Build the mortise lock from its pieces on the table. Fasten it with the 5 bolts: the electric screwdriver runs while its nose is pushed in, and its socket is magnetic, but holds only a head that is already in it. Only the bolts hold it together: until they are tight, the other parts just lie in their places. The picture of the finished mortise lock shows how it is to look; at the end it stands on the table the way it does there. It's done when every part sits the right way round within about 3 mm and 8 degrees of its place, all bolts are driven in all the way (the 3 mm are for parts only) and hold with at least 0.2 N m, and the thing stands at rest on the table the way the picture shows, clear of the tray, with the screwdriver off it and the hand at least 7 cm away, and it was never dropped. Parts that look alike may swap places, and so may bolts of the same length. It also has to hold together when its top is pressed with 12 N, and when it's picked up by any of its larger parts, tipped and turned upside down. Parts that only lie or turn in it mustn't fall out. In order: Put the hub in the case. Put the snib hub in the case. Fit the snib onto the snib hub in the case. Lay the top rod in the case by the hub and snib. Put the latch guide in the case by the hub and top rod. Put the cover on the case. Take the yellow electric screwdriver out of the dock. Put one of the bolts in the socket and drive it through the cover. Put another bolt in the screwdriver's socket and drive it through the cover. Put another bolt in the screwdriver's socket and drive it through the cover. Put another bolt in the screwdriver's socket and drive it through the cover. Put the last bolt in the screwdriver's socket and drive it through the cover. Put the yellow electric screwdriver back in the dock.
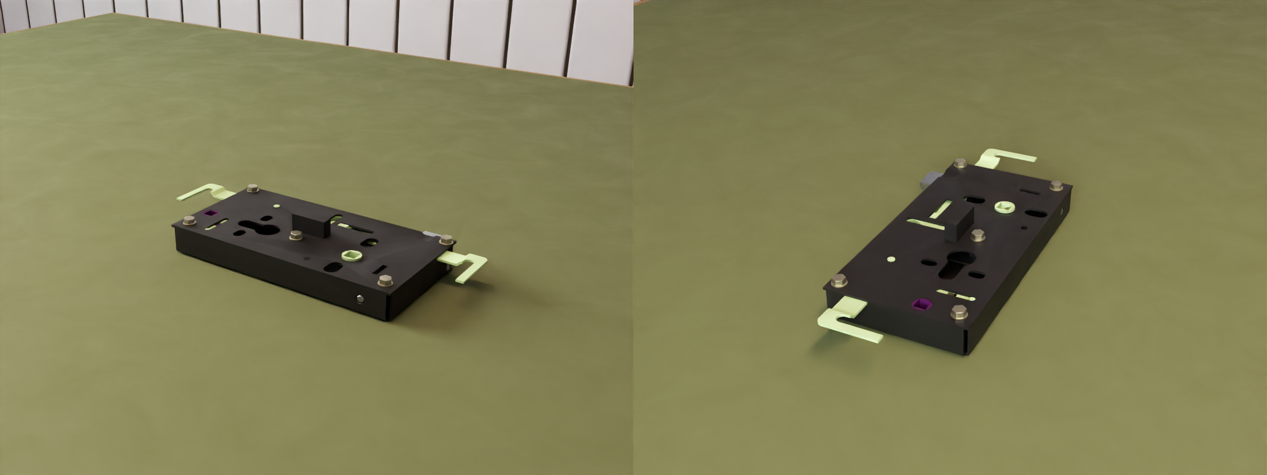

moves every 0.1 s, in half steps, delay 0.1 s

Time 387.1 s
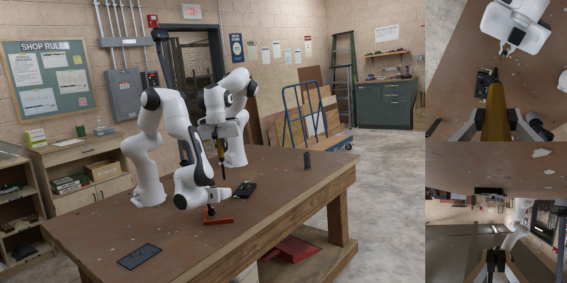C512 R492635601554516583416503554003e440523613 L497586607500600500402500517028e539521719

R522494524508502501500e510500510
R512494514 L500498500
R506496508
hold
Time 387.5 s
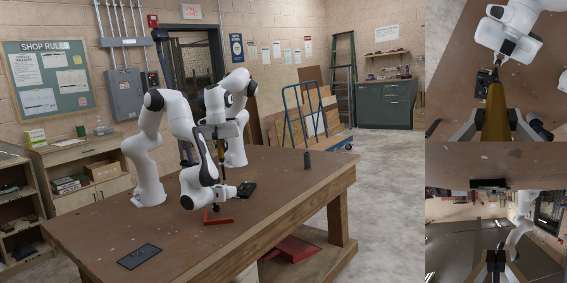C512 R496634606555512583417499555003e441523614 L497586607500600500402500517028e539521719

hold
hold
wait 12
R502498503
R505496507
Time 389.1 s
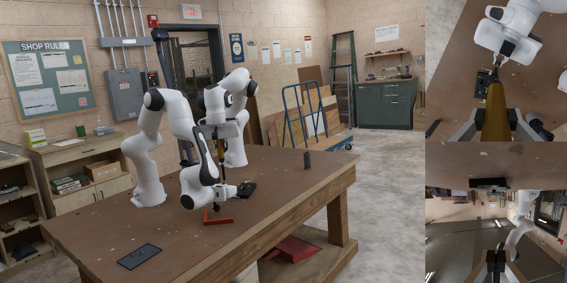C512 R496633606555512583417499555003e442523614 L497586607500600500402500517028e539521719

R506494508
R505496507
R502494503
R501494502
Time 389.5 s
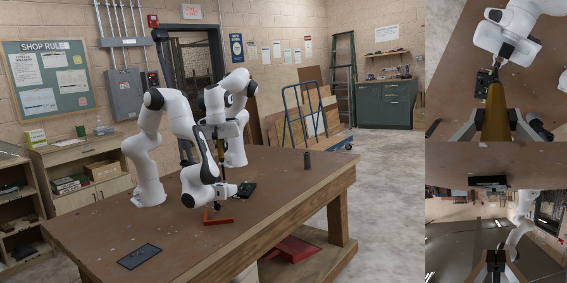C512 R497633607555513583417499555003e441522615 L497586607500600500402500517028e539521719

R500492500
R500492500
R500492500
R500492500
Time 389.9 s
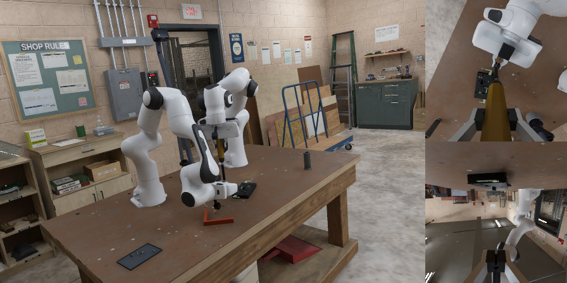C512 R497631607555513583417499555003e440521616 L497586607500600500402500517028e539521719

R500490500
R500490500
R500490500500500500508
hold
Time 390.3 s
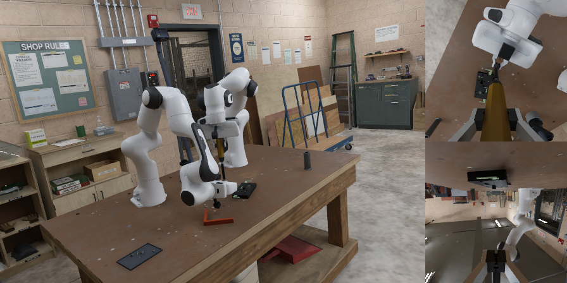C512 R497630608555513583417499555004e440520616 L497585607500600500402500517028e539521719

hold
R501496502
hold
hold
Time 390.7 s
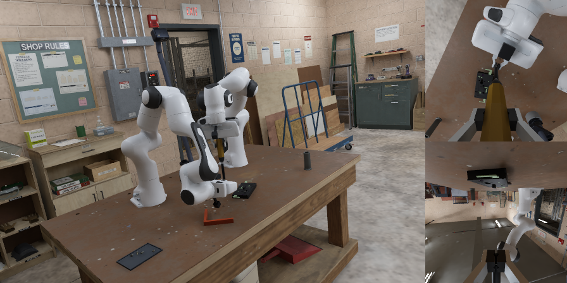C512 R497629608555513583417499555003e439520617 L497585607500600500402500517028e539521719

hold
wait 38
R500498500500500500514
R500498500500500500510
hold
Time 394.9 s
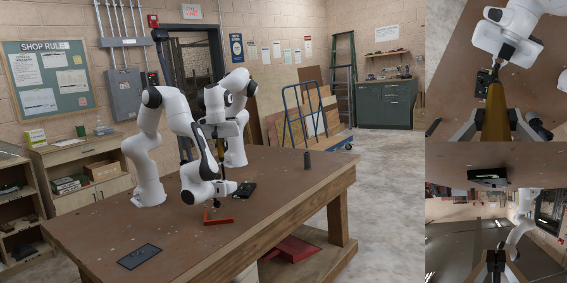C512 R497629608555513583417499555004e439520617 L497585607500600500402500517028e539521719

hold
R499502498
L500498500
R500504500
